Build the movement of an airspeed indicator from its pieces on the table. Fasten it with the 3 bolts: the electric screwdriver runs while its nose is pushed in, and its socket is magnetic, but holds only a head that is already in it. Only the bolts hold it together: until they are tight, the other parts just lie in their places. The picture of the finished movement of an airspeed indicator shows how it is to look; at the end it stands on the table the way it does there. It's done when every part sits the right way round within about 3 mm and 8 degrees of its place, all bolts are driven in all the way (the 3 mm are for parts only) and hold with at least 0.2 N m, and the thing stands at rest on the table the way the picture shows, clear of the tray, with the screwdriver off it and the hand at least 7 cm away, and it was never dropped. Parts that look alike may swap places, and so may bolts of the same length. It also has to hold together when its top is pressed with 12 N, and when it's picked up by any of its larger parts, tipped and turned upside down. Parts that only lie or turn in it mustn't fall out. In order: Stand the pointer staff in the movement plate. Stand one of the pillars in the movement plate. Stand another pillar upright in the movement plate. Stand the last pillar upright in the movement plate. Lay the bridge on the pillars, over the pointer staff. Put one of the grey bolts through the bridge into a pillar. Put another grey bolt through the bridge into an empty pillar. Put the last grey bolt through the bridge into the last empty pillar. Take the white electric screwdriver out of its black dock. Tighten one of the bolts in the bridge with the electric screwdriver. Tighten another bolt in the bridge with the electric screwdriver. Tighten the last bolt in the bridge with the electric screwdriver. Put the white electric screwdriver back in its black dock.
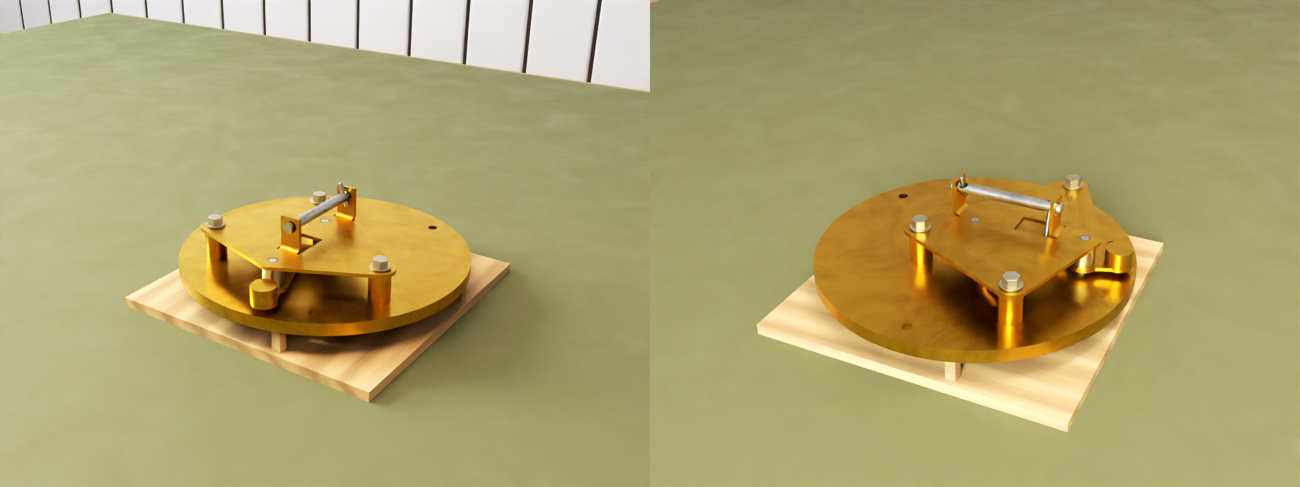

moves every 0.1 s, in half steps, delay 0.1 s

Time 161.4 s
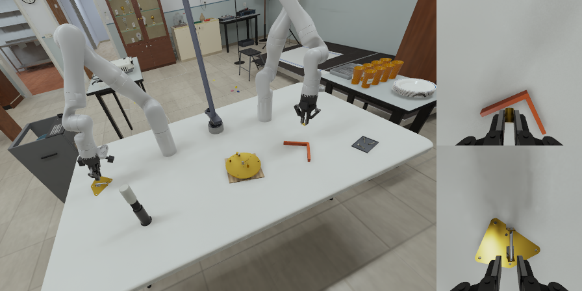C538 R322669424475597498524504403020e356523461 L590656472493599490574498432011e576515524

L399506457480524526500
L399508457480524526500
L400508456481524527500
L401510461482524529500
L402514463482524529500
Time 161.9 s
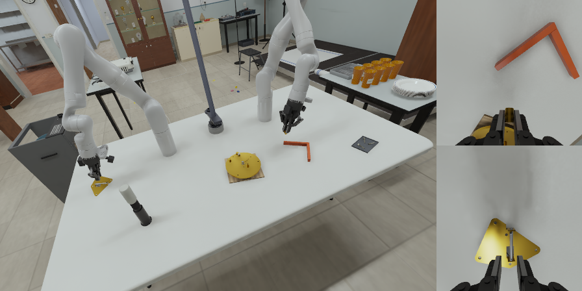C538 R322669424475597498524504403020e356523460 L563658461470593479557500418011e584517523

L398516465482524529500
L398514465485524530500
L399514462486524531500
L402518460488522530500
L406526462489522529500
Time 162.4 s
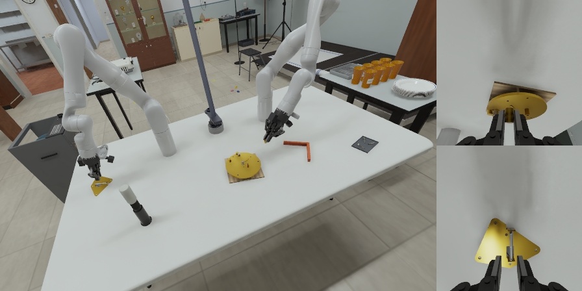C538 R322669424475597498524504403020e356523460 L537662452444579477538500407011e608532509

L417532470491518524500
L439540475495514519500
L460540484496508514500
L482540490
L494530497499500503500
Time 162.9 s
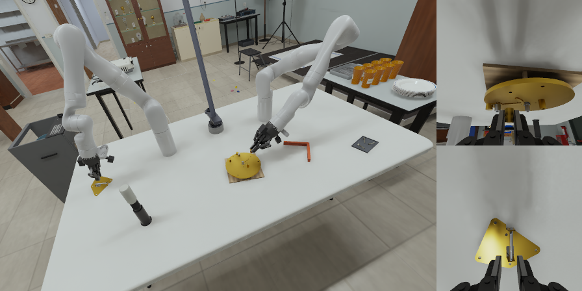C538 R322669424475597498524504403020e356523460 L521671446429567481525500403011e625559489

L500522500
L503512501
hold
hold
L500500500
hold
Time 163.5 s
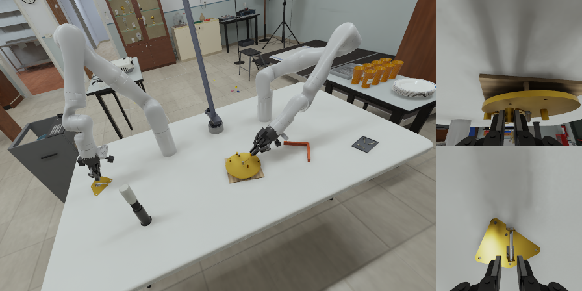C538 R322669424475597498524504403020e356523461 L521675445428567481525500403011e628566487

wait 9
L497504499
L495506496
L495508496
L498506497
L500506500
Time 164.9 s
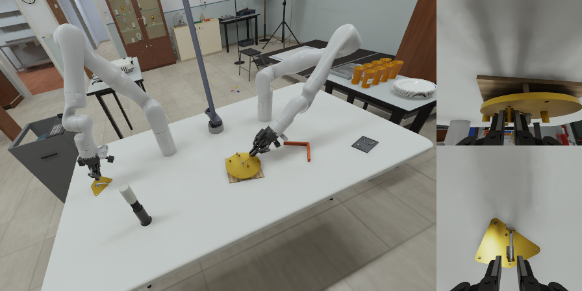C538 R322669424475597498524504403020e356523460 L520676445428567481525500403011e628567485

hold
hold
hold
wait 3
Le505506501
L500500500500500500514
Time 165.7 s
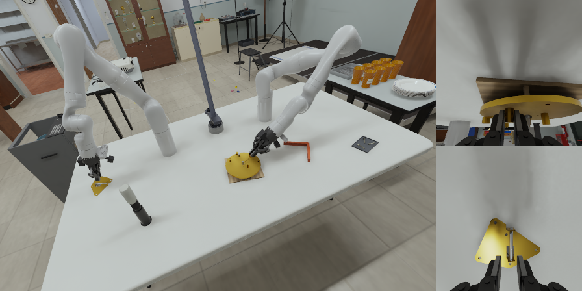C538 R322669424475597498524504403020e356523461 L520677445428567481525500403011e628568485

L500500500500500500512
hold
hold
hold
L500498500
L503496501
